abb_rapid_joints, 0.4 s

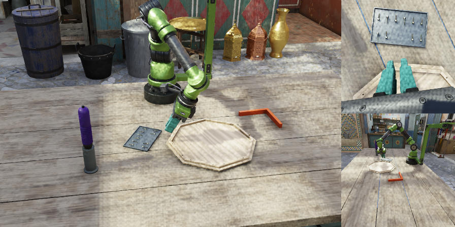R joints 23 39 42 102 -73 89 -64, 386 -27 833, -19 -40 -90, -97 24 9, 13. Camera 1481 -205 1527, -86 14 -50, 16 99 1
MoveAbsJ [23.0,39.2,41.6,101.8,-73.0,88.8,-64.2], vmax, fine, tool0;
g_MoveTo 13.1;

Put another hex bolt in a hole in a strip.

MoveAbsJ [18.3,43.1,31.6,101.6,-84.8,93.9,-58.0], vmax, fine, tool0;
